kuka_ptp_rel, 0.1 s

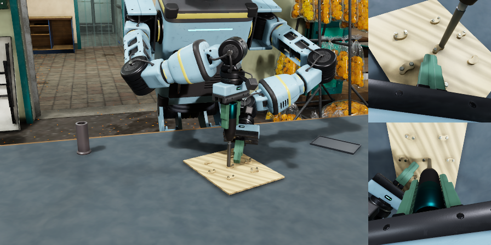R joints 92 11 -58 80 61 -111 27, 550 -60 154, -1 0 -100, 50 -86 -1, 35. L joints 96 21 -112 105 0 -56 -85, 520 -20 22, 72 -41 -56, -50 -87 0, 0. Torso joints 412. Base. Camera 1534 -445 513, -92 23 -32, 24 97 0

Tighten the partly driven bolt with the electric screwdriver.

R: GRIP(24.9)
